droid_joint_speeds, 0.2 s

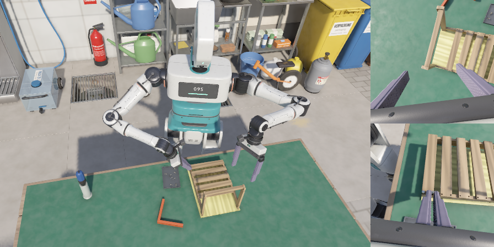R joints 55 43 -85 112 -99 54 -41, 333 -21 71, -13 55 -82, 98 21 0, 6. L joints 92 59 -83 113 -95 83 2, 489 234 280, 29 -12 -95, -77 -62 -16, 116. Torso joints 407. Base. Camera 1306 -53 1395, -71 0 -71, -5 100 4

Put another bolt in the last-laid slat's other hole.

[-0.01, 0.02, -0.01, 0.03, -0.02, -0.01, 0.01, 1.00, 0.00, 0.00, 0.00, 0.00, 0.00, 0.00, 0.00, 0.10, 0.000, 0.000, 0.000, 0.00]
